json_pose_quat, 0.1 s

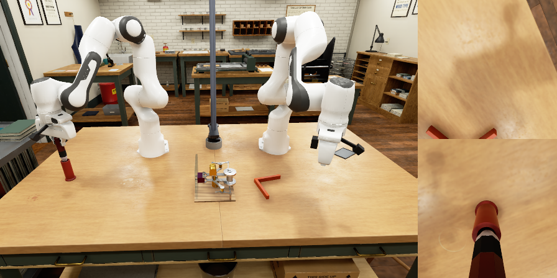R 312 -716 198, 1 -1 -100, -38 -92 1, 28. L 572 371 230, 0 1 -100, 87 -49 0, 14. Camera 1300 -54 674, -90 2 -43, 2 100 -1
{"right": {"position": [0.312, -0.716, 0.198], "rotation": [0.004, 0.981, -0.196, 0.005], "gripper": 0.028}, "left": {"position": [0.572, 0.371, 0.230], "rotation": [0.003, -0.864, -0.504, -0.001], "gripper": 0.014}}

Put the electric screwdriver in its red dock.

{"right": {"position": [0.312, -0.716, 0.191], "gripper": 0.000}}
